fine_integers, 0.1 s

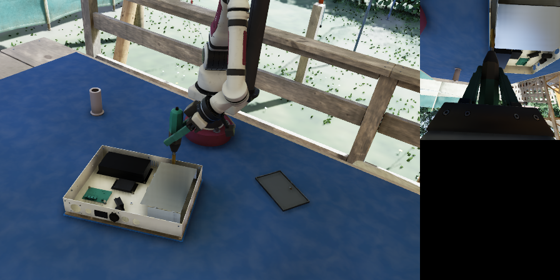R 268 36 143, 20 -63 -75, 95 30 0, 34. Camera 969 546 768, -71 -39 -58, -54 84 9
26790,3626,14317,14740,20216,-5613,3381

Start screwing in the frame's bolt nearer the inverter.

26771,3651,14405,14741,20204,-5635,0
